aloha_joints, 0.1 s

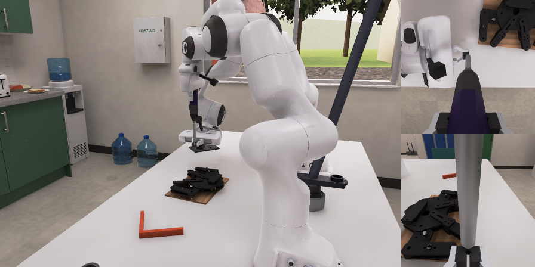R joints -9 27 6 135 83 79 19, 504 -189 123, 0 99 -17, 100 0 0, 3. L joints 41 28 13 80 -6 73 54, 505 -177 339, 0 -1 -100, 0 100 -1, 34. Camera 17 1080 545, 33 -91 -26, -94 -34 -1
[0.711, 0.482, 0.219, 1.389, -0.101, 1.279, 0.937, 0.42, -0.158, 0.471, 0.113, 2.351, 1.442, 1.380, 0.328, 0.03]

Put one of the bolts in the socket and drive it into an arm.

[0.713, 0.488, 0.217, 1.392, -0.107, 1.272, 0.940, 0.30, -0.159, 0.468, 0.113, 2.352, 1.442, 1.383, 0.328, 0.00]
